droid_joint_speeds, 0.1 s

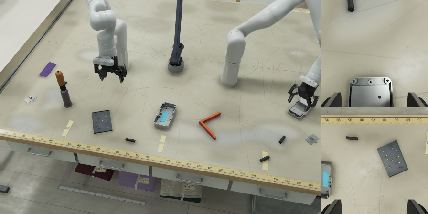R joints -17 28 -51 81 22 81 146, 498 -217 301, 0 0 -100, 0 -100 0, 85. L joints -101 46 -32 105 -1 43 111, 247 695 62, 34 -25 -91, -58 -82 0, 85. Camera 1592 259 1328, -68 -15 -72, -21 98 -1

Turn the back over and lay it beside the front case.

[0.00, 0.00, 0.00, 0.00, 0.00, 0.00, 0.00, 0.00, 0.01, 0.05, 0.02, -0.03, 0.02, -0.02, 0.01, 0.00]
